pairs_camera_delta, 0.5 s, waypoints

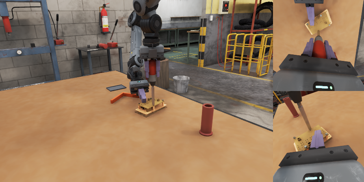R 35 40 917, 22 63 -75, -98 11 -19, 0. L 70 -73 834, 6 94 34, 100 -7 2, 35. Base. Camera 400, -4 -94 -33

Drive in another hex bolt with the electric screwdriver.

R: position x=+2 y=+5 z=+5 rotation rx=+1.3 ry=+0.0 rz=+0.1 grip=+1 | L: position x=+1 y=+6 z=+2 rotation rx=-0.1 ry=-0.2 rz=+0.4 grip=-34 | base forward=+0 left=+0 turn_left=+0.0
